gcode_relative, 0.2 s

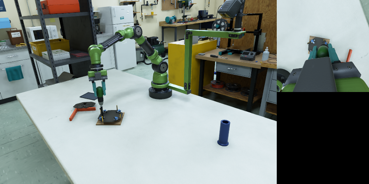R 512 66 191, 11 18 -98, 91 -41 3, 36. Camera 946 965 590, -56 -73 -38, -77 63 -6

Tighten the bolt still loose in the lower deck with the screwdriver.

G91 G1 X-0.3 Y-0.9 Z-1.0 A0.0 B0.0 C0.0 S0.0
